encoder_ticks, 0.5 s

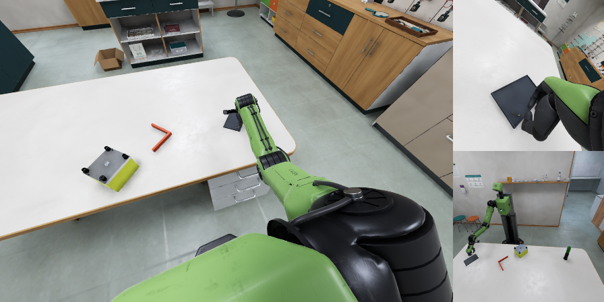R joints 35 14 64 -68 14, 653 -322 800, -8 -5 -100, 94 -35 -6, 1, tips 18 35 107, 19 59 108, 6 43 74, -10 40 66. Torso joints 691. Base. Head -22 56. Camera 116 -27 1435, 52 -21 -83, -38 -93 0
2451,2210,2771,1274,2204,1,18,35,107,19,59,108,6,43,74,-10,40,66,691,0,0,2048,1797,2685

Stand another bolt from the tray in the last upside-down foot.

2435,2203,2733,1329,2293,1,18,35,106,19,59,108,6,43,74,-10,40,66,692,0,0,2048,1797,2683
